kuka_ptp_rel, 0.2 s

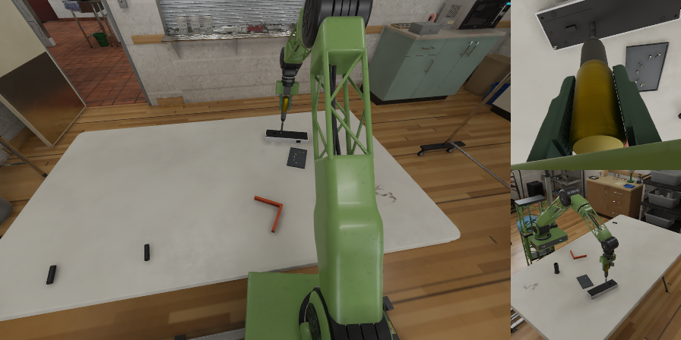R joints -4 46 79 1 64 8, 955 73 199, -14 2 -99, -8 -100 -1, 34. Torso joints 587. Base. Head 2 48. Camera 19 197 747, 67 2 -74, 3 -100 0

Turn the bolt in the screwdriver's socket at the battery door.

GRIP(0.0)
